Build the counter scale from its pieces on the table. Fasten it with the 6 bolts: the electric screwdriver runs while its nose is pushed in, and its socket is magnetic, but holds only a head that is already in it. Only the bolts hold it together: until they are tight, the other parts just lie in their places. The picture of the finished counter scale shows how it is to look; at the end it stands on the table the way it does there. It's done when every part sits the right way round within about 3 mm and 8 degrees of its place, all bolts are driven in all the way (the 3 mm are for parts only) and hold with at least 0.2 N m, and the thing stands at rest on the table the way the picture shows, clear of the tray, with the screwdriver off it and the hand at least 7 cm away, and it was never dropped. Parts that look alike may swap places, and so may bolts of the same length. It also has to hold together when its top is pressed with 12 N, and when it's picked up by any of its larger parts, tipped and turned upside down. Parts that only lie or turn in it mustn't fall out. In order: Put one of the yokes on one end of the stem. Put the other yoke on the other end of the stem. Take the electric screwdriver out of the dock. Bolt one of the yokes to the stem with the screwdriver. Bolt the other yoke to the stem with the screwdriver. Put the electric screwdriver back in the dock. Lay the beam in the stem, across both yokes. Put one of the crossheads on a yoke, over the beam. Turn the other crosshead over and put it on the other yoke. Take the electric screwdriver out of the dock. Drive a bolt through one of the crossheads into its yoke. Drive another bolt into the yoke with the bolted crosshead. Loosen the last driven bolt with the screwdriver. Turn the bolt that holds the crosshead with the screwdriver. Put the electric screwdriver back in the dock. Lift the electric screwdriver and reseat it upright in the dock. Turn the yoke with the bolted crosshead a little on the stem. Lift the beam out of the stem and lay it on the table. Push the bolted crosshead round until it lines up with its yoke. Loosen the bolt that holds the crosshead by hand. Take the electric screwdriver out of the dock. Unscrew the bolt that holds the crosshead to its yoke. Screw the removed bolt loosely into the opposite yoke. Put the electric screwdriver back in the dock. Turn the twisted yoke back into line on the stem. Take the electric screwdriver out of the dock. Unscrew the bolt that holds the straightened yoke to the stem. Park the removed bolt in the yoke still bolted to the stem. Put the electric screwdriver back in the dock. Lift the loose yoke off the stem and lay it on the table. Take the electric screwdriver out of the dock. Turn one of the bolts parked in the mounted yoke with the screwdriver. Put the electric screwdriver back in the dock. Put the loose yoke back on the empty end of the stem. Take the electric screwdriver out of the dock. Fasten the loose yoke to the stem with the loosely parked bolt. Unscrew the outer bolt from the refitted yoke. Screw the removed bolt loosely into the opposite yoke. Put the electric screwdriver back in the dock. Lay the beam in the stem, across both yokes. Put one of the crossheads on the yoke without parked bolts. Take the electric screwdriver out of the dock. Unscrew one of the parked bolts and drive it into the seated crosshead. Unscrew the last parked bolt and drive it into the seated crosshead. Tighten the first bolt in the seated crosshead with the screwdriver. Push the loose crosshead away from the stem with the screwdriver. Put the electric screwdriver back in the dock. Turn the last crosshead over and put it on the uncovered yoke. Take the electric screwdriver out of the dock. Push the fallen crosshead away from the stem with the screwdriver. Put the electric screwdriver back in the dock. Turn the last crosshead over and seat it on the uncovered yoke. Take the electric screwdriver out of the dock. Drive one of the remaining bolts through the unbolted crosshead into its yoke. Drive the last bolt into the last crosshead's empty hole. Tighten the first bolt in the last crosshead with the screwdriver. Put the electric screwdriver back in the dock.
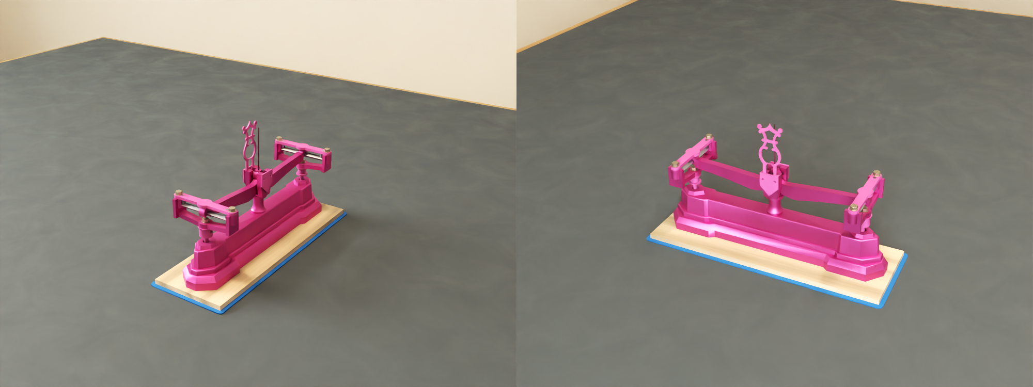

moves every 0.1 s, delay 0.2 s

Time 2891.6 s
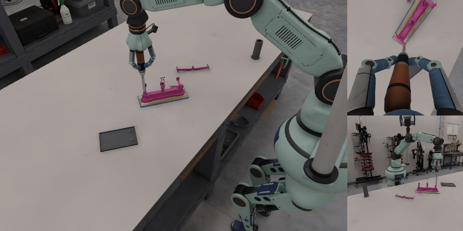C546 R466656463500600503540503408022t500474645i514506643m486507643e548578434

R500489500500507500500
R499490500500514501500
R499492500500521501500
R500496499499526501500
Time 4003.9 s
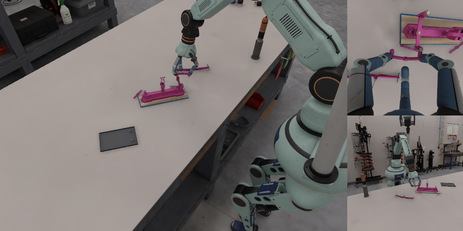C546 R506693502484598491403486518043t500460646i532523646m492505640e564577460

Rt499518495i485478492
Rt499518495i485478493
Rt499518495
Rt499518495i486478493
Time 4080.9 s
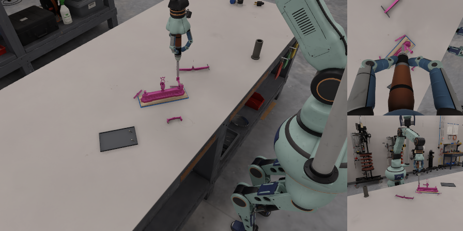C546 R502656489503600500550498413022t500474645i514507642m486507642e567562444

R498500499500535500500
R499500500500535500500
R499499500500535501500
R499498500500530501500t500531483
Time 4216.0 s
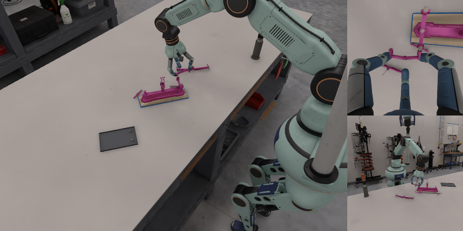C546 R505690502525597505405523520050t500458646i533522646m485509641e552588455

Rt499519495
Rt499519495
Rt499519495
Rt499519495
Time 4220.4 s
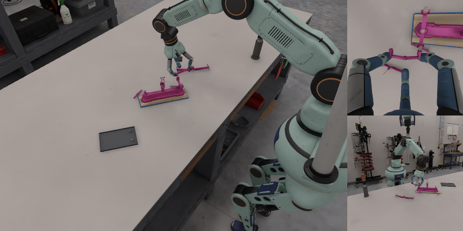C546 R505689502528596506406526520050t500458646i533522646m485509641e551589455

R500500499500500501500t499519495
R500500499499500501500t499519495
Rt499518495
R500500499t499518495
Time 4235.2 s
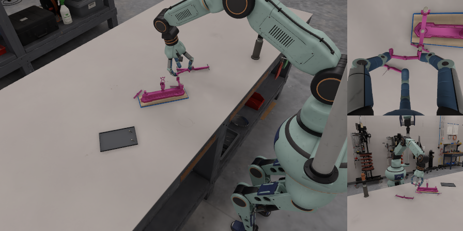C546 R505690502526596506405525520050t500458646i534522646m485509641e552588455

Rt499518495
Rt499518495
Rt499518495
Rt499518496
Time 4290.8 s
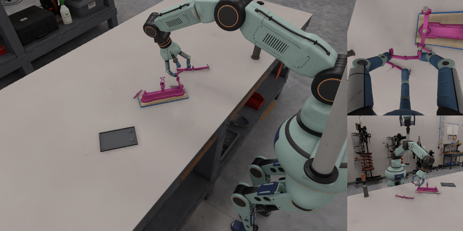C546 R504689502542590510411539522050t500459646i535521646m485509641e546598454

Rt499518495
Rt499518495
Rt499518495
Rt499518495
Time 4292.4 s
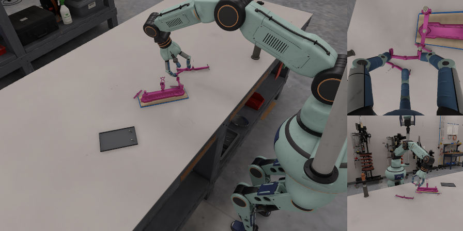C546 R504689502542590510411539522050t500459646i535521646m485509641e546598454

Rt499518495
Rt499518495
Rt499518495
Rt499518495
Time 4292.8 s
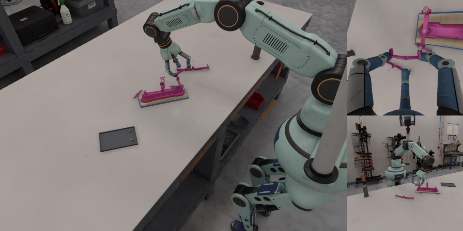C546 R504689502542590510411539522050t500459646i535521646m485509641e546598454

Rt499518495
Rt499518495
Rt499518495
Rt499518495
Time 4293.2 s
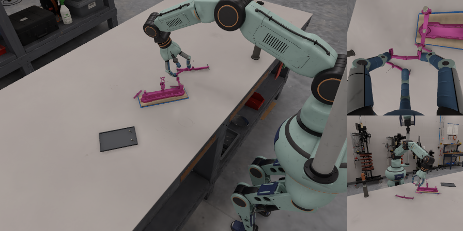C546 R504689502542590510411539522050t500459646i535521646m485509641e546598454

Rt499518495
Rt499518495
Rt499518495
Rt499518495
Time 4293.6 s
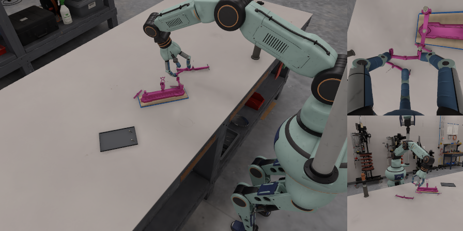C546 R504689502542590510411539522050t500459646i535521646m485509641e546598454

Rt499518495
Rt499518495
Rt499518495
hold
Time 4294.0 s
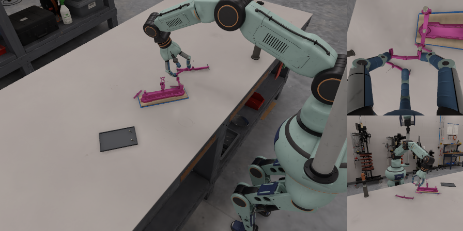C546 R504689502542590510411539522050t500459646i535521646m485509641e546598454

R500500501
R499500502
hold
R500500502i484479493
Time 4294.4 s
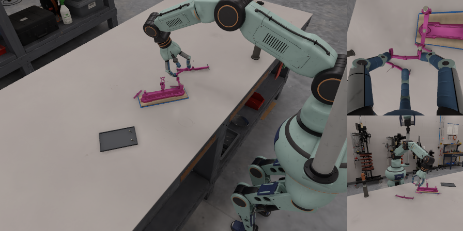C546 R504689502542590510411539522051t500458646i536521646m485509641e546599454

R500500503
R499499504i483479493
R499499505i481480493
R499499506
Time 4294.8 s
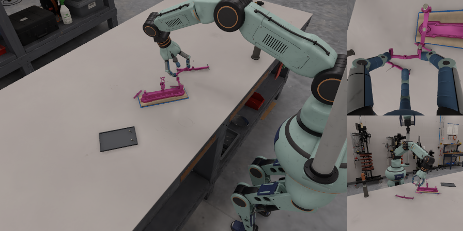C546 R504689503542590510411539522051t500459646i538520647m485509641e546599454

R499497507i477481492
R499493508501500500500i476482492
R499489509t500515496i474483492
R499486509i472483492
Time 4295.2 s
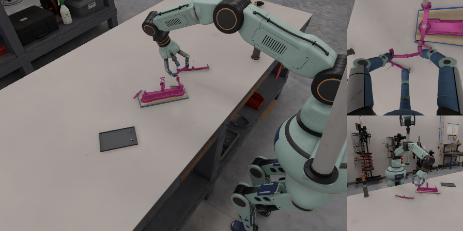C546 R503688505542590510411539522052t500462646i543520647m485509641e545601455

R499489505t500510498i481495494m505497498
R498493503t500494505i507511506m488507506
R500501499t500492505i512511507
hold
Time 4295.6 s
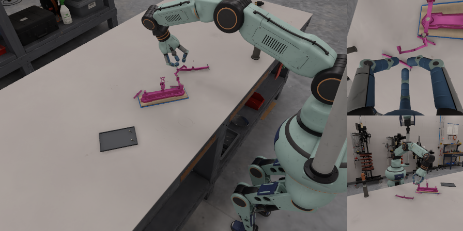C546 R502683508542590510411539522019t500478642i513505640m487508640e546601456

hold
hold
hold
hold
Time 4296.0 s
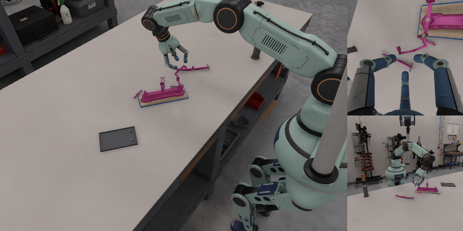C546 R502684507542590510411539522046t500469647i527515647m474516647e546601456

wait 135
R499499500
R499498500
R498496500
R497494499t500499500i501501500m499500500
R497493498500499501500
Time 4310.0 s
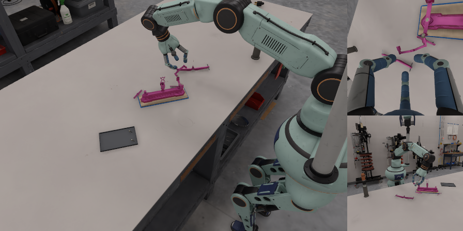C546 R502683507542590510411539522046t500469647i527515647m473516647e546601456

R496493498501497501500t500496500i504502500m496502500
R496495496502494501500i503502500
R497498495502492502500t500495500i504503500m495503500
R498500493503490503500t500494500i505503500m495503500
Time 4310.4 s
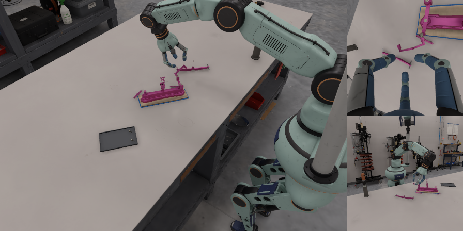C546 R500680506540590514409538518052t500466647i530517647m471517647e546598454

R499502492503487504500m496503500
R498503491503486504500t500493500i507504500m493504500
R498503492504487504500t500495500i505503500m495503500
R498503493504488504500t500493500i507504500m493504500
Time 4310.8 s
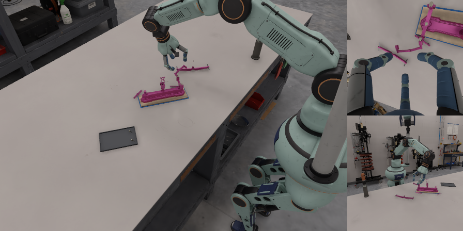C546 R499681503532592524405533502065t500459647i535520647m465520647e548587449

R498502493503490503500
R499502495502493502500t500495500i505503500m495502500
R499501498501495501500
hold
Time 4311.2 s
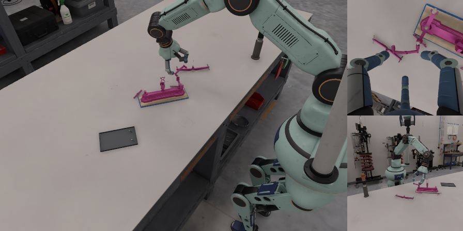C546 R498682501523591533405528489080t500452647i542524647m458524647e550581445

hold
R500500500
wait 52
R501501500
R501503501
R501504502500501499500
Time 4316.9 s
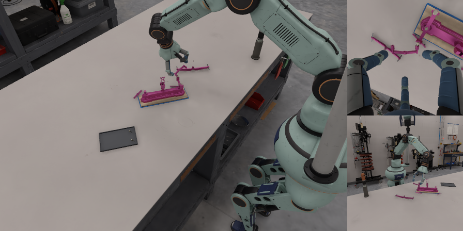C546 R498682500523591534405528487084t500450647i543525647m457524647e551580445

R501506503499501498500
R501507503499501498500
R501506503500500498500
R501506502500500498500
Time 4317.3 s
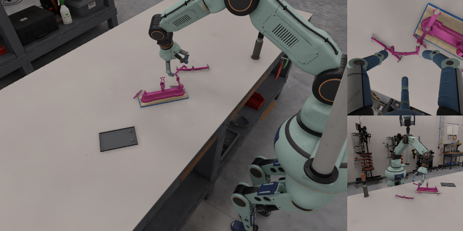C546 R499685501525591533405530488084t500450647i543525647m457524647e549583446

R501505502
R501504502
R501503501
R501503501
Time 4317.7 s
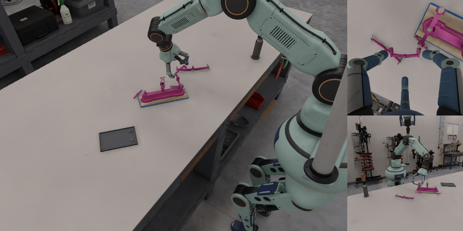C546 R499687502527591533406532488084t500450647i543525647m457524647e549585447

R501503501
hold
hold
hold
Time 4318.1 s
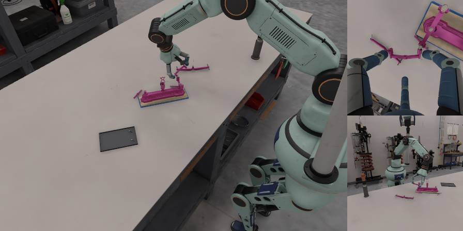C546 R500688503527591533406532488084t500450647i543525647m457524647e548586447

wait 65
Rt500501500i499499500m502500500
Rt500505499i494496499m506497499
Rm507497499
Rt500506499i492496499m507496499
Rt500505500i494497500m505497500
Rt500500501i501500501m498501501
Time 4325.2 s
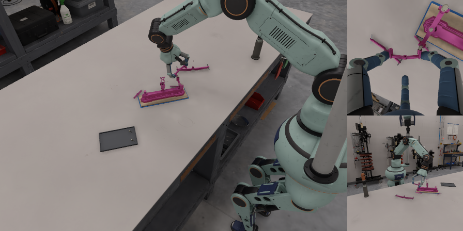C546 R500688503527591533406532488071t500455646i538522646m463521646e548586447

Rt500500501m497501501
R500500499
Rt500502500i499498500m502499500
Ri499499500m501500500
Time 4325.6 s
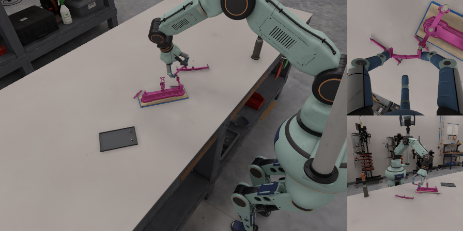C546 R500688503527591533406532488072t500455647i538523647m462521647e548585447

Rm501499500
R501500499t500505499i494496499m505497499
Rt500507499i492495499m507496499
Rt500507499m507496499
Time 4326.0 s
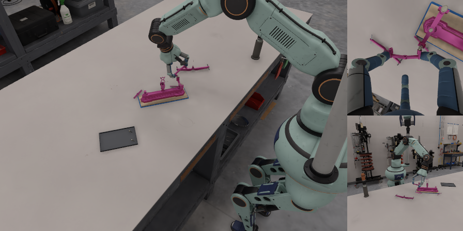C546 R500688502527591533406532488069t500456647i537522647m464520646e549585447

R500500499t500508499i494494499m505497499
Rt500506499i495494499m502499500
Rt500505499i497495499m499501500
Rt500504499i499496499m497502500
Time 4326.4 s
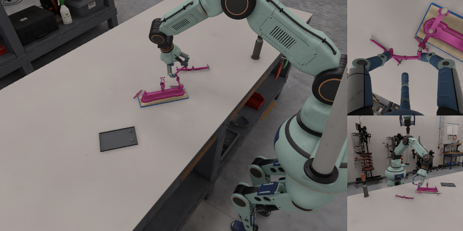C546 R500688502527591533406532488062t500457647i535522647m471516645e549585447

Rt500503500m496502501
Ri500496500m497502501
Ri499496500
Rt500506499i497495499m501499499
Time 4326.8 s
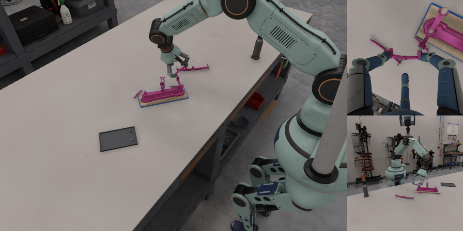C546 R500688502527591533406532488065t500456647i535522646m468518646e549585447

hold
Rt500505499m501499500
Rt500507499i497494499m502499500
R501500499t500511498i491491498m507496499
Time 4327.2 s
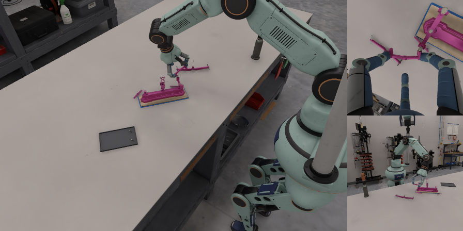C546 R500688502527591533406532488065t500457647i535522646m469518646e549585447

Rt500516496i486488496m512493496
Rt500517496i484486495m513493496
R500500499i485485495
Ri486484495m504498499
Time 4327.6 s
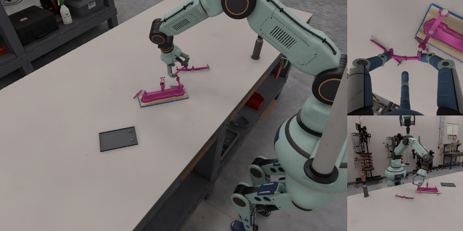C546 R501688502527591533406532488054t500458646i533523646m479512643e549585447

Rm501500500
Ri487483495
R500499499
hold
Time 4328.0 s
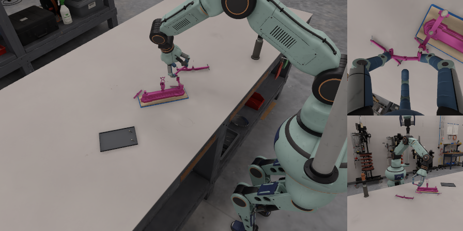C546 R501688502527591533406532488051t500458646i532523646m483510642e549585447

Ri488482495
R500500499
hold
hold
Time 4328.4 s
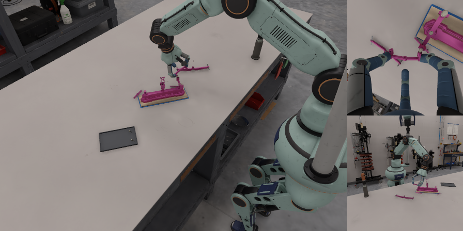C546 R501688502527591533406532488051t500458646i532523646m483510642e549584447

Ri489481495
hold
hold
Ri489480495
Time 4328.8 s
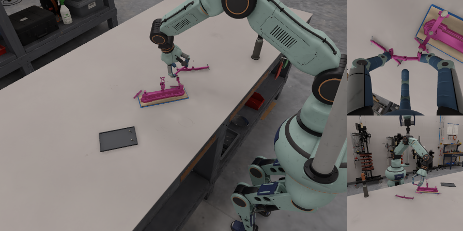C546 R501688502527591533406532488051t500458646i532523646m483510642e549584447

hold
hold
Ri490480495
hold
